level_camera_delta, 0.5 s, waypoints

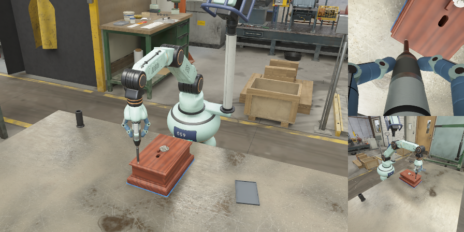R -143 657 1109, 0 100 4, 92 1 -39, 29, tips 0 -23 145, 21 13 145, -17 9 143. Base. Camera 907, 1 45 89, 100 -2 0

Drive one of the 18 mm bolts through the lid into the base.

R500512502500500500485t500517492i476484485m519490489 B500499500
